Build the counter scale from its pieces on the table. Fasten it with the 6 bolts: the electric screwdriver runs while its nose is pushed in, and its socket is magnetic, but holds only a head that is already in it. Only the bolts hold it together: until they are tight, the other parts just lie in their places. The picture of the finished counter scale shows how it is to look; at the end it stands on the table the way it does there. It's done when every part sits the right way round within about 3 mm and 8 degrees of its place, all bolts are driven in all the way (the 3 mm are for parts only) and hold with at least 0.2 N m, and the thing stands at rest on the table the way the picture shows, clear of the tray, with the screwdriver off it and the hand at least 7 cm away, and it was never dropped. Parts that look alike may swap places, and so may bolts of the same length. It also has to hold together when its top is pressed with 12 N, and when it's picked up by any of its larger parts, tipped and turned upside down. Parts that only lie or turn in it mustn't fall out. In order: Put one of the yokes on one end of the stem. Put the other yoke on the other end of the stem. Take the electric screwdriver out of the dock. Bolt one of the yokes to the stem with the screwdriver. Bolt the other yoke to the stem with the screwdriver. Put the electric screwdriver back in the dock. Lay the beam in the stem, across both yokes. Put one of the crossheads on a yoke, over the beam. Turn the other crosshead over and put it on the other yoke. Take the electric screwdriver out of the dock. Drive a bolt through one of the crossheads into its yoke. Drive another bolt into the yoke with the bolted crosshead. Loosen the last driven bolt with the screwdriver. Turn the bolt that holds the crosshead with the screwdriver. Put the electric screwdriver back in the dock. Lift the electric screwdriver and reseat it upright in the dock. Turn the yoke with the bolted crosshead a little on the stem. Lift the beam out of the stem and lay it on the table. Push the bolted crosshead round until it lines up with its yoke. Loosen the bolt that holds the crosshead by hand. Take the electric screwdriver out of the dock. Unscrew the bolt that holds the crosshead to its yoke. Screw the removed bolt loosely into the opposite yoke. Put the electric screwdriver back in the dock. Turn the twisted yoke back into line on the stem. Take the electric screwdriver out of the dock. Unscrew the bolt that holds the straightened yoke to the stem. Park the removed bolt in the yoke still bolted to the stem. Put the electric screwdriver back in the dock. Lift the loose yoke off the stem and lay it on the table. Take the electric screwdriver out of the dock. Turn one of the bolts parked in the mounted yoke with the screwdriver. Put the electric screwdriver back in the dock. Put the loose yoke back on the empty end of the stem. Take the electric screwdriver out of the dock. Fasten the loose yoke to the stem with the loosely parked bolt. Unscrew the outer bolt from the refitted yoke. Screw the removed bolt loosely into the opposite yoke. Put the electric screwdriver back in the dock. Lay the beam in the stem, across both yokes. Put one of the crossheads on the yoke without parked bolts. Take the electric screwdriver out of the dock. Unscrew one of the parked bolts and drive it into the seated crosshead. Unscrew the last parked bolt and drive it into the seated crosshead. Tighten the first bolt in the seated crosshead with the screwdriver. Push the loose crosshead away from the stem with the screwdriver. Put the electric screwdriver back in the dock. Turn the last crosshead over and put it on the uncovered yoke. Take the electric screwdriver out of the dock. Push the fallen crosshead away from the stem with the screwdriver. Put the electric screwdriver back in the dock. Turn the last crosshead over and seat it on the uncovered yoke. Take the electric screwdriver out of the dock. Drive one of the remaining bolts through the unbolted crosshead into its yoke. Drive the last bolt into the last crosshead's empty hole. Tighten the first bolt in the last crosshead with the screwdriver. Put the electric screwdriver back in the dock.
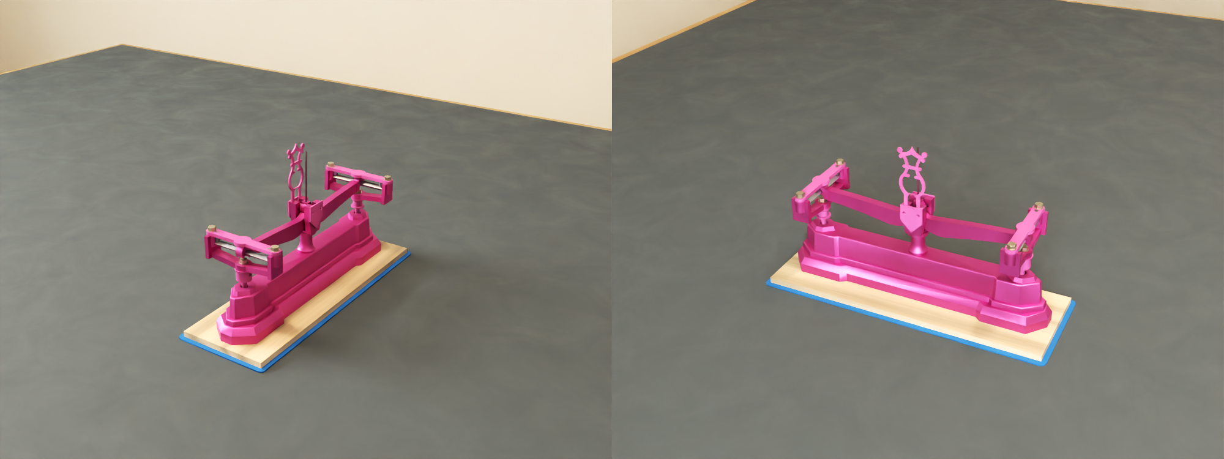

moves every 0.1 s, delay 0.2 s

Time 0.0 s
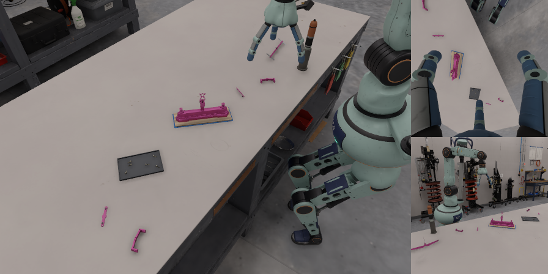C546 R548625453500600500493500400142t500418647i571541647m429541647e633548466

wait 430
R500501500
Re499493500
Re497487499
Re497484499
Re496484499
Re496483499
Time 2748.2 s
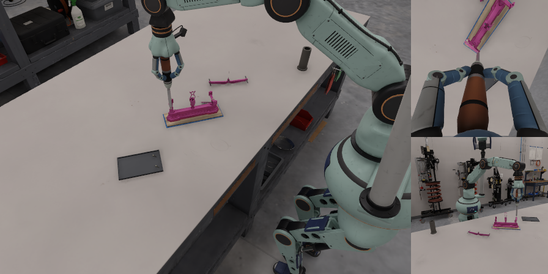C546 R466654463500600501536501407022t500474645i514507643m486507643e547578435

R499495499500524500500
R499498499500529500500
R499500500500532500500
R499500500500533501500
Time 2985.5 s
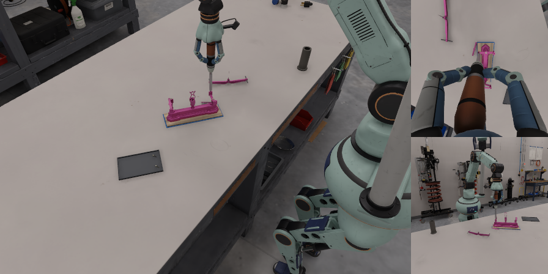C546 R501656489502600504477504403022t500474645i514506643m486507643e568561442

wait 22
R500497500
R500496500
R500496499
hold
R500500499
R500502500
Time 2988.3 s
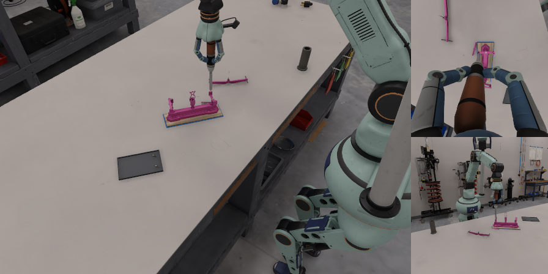C546 R501655488502600504477504403022t500474645i514506643m486507643e568560442

R500502500
R500499500
hold
hold
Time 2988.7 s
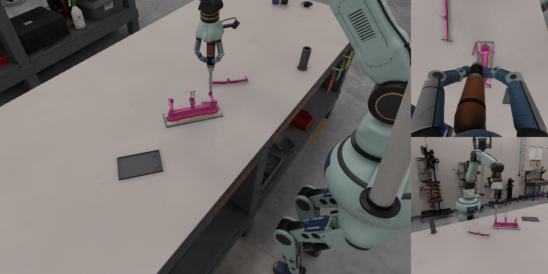C546 R501655488502600504477504403022t500474645i514506643m486507643e568560442

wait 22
R501499500
R501498500
R500497500
R499497502
hold
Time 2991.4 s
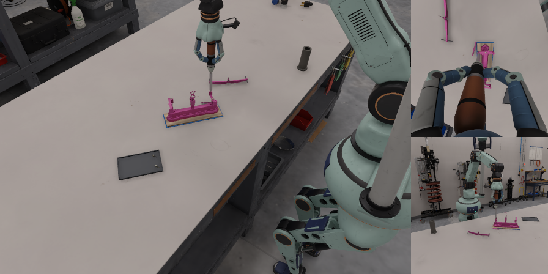C546 R501655488502600504477504403022t500474645i514506643m486507643e568560442

R500501502
R500502501
R500502500
hold
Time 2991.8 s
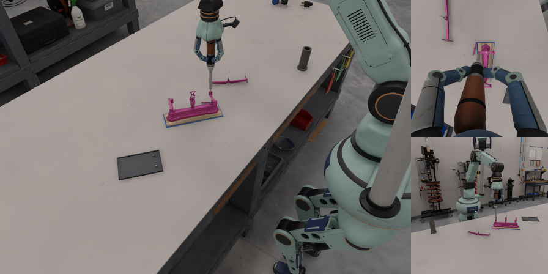C546 R501655489502600504477504403022t500474645i514506643m486507643e568561442

R500501500
R500502500
R501502500
R500499500
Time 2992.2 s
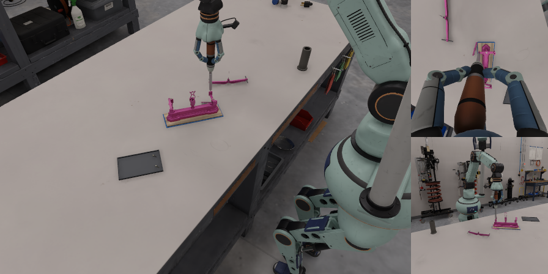C546 R501656489502600504477504403022t500474645i514506643m486507643e568561442

R500499500
hold
hold
hold
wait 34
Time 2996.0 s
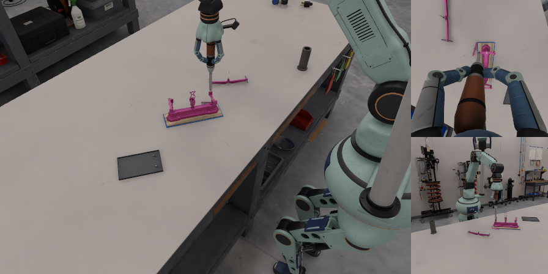C546 R501656489502600504477504403022t500474645i514506643m486507643e568561442

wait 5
Rm521481482
hold
hold
hold
hold
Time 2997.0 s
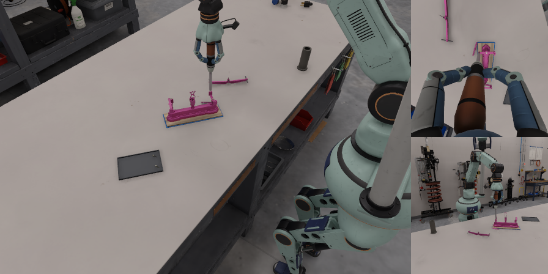C546 R501656489502600504477504403022t500474645i514506643m486507643e568561442

hold
hold
hold
hold
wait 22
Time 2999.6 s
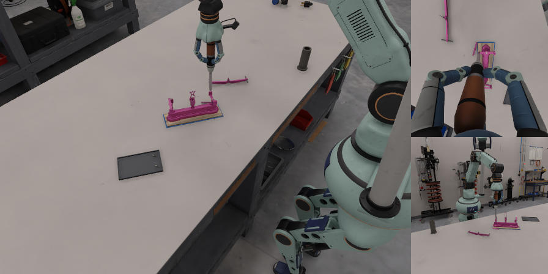C546 R501656489502600504477504403022t500474645i514506643m486507643e568561442

hold
hold
hold
hold
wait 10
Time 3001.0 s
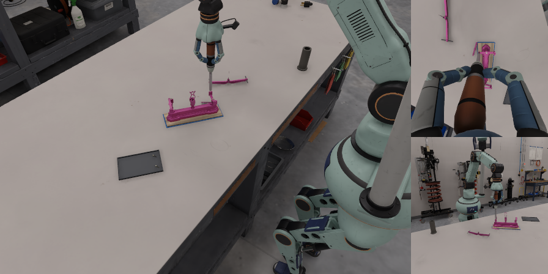C546 R501656489502600504477504403022t500474645i514506643m486507643e568561442

hold
hold
hold
hold
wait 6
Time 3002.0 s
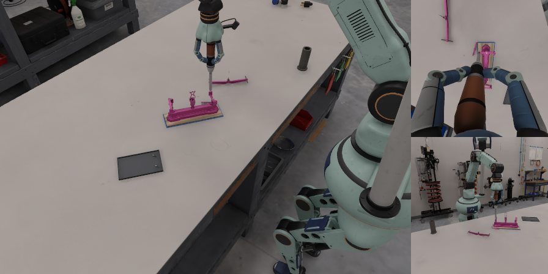C546 R501656489502600504477504403022t500474645i514506643m486507643e568561442

hold
hold
hold
hold
hold
hold
hold
hold
hold
hold
Rm521482482
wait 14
R500500500500504500500
R500500500500511500500
R499500500500522500500
R498500501500534500500
R498500502500542500500
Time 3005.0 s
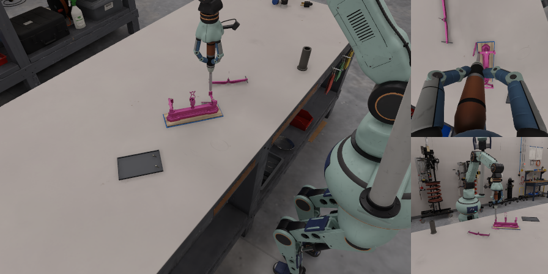C546 R501656489502600504470504405022t500474645i514506643m486507643e567561443

R498500502500543500500
R498500502499544500500
R499500502499544500500
R499500502500544500500
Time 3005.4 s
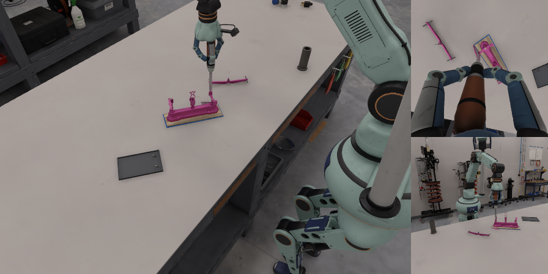C546 R500656490504600502417504444022t500474645i514506643m486507643e566563444

R499500503500544500500
R500500503500544500500
R501500503499544500500
R502500503499543500500
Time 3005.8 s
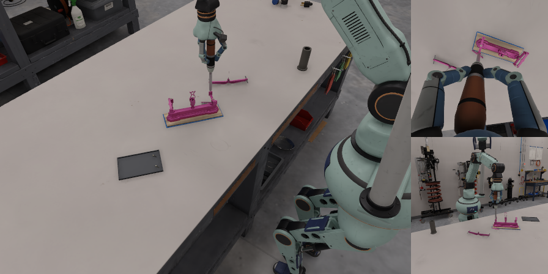C546 R500656491504600499400504500022t500474645i514506643m486507643e565564445

R502500502500543500500t500531482
R502500502500544500500
R502499502500544500500
R503500501500544500500t500530483
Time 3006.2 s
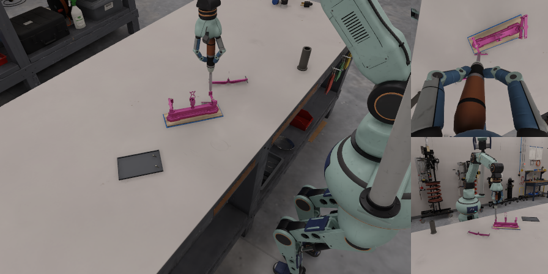C546 R500656492503600497427504569021t500474645i514506643m486507643e566565446

R503500501500544500500
R503500500500544501500
R503500500500544501500i477481481
R503500499499544500500
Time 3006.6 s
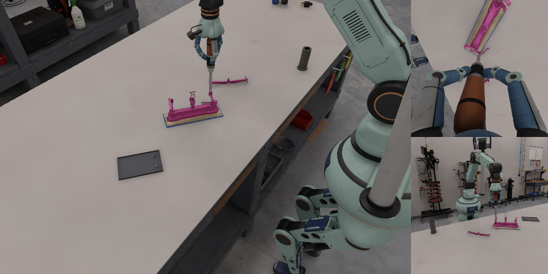C546 R501656493500600496487504599022t500474645i514506643m486507643e567563446

R502500499499544500500
R502500498500544500500t500531482
R502500497500544500500
R501500497500544500500t500530483
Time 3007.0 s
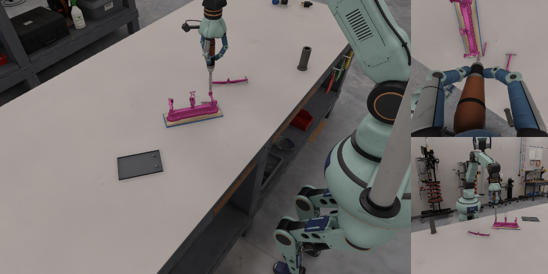C546 R502656492497600497551504586021t500474645i514506643m486507643e569561445

R501499498500544500500
R501499498500544500500
R501500497500544501500
R501500497500539501500
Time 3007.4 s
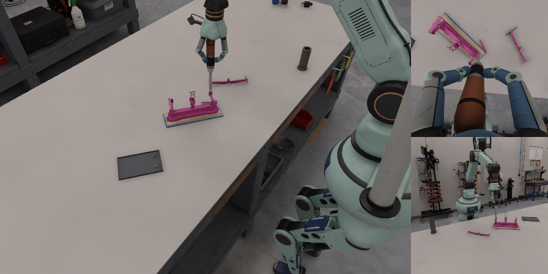C546 R503656491496600500594503535021t500474645i514506643m486507643e570560444

R500499498500530500500
R500499499499519500500
hold
hold
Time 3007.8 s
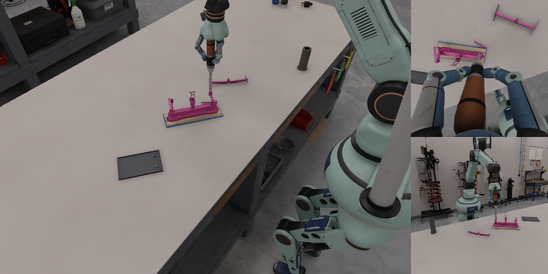C546 R503656490496600502599504486021t500474645i514506643m486507643e571559443

R500499500500500500500
hold
hold
hold
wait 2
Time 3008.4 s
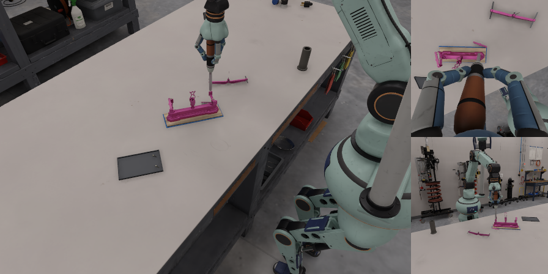C546 R503656490496600502598504479021t500474645i514506643m486507643e571559443

hold
hold
hold
hold
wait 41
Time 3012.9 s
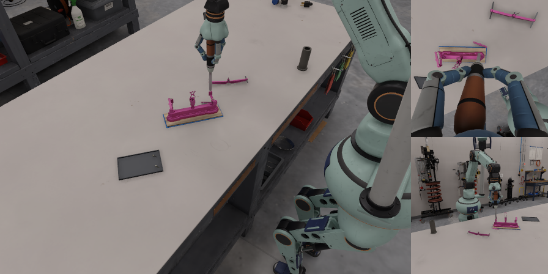C546 R503656490496600502598504479021t500474645i514506643m486507643e571559443

hold
hold
hold
hold
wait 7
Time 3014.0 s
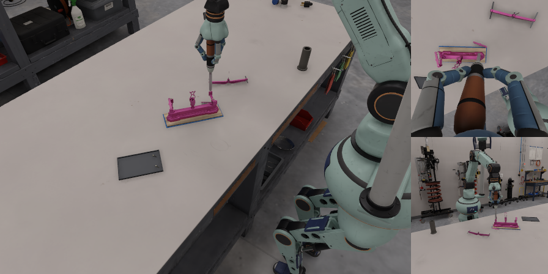C546 R503656490496600502598504479021t500474645i514506643m486507643e571559443

hold
hold
hold
hold
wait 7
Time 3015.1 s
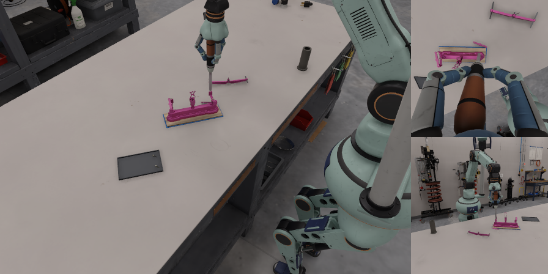C546 R503656490496600502598504479021t500474645i514506643m486507643e571559443

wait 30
R500500500
R500501500
R500499500
hold
hold
